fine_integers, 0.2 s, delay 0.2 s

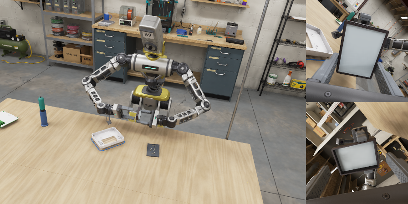R 400 -42 150, -1 100 0, -50 0 -87, 107. L 389 9 134, 1 -100 -1, -87 -1 50, 68. Base. Camera 1748 286 1036, -86 -13 -49, -20 98 9
40035,-4171,14988,-15353,4014,4132,10737,38854,899,13415,14208,-8149,8171,6815,0,0,0

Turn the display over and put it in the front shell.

39986,-2981,15209,-15351,4011,4133,10737,38834,921,13389,14206,-8148,8172,5823,-4,1,0
